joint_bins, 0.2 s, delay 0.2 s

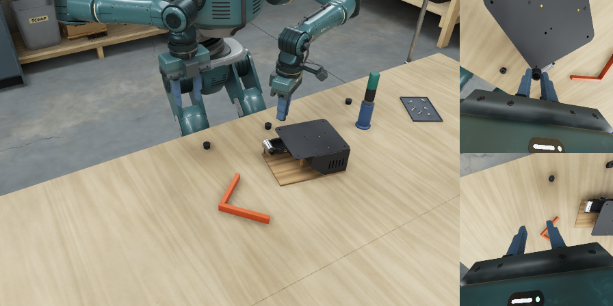R joints 122 65 -112 105 -74 93 39, 428 -327 241, 0 2 -100, 2 100 2, 40. L joints 92 2 -93 72 94 -84 102, 480 -69 139, 0 -6 -100, 53 -85 5, 19. Torso joints 337. Base. Camera 1262 -699 794, -67 40 -63, 51 86 0

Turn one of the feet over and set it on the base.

123 130 126 131 124 122 129 94 124 126 123 126 126 133 126 0 139 128 128 128
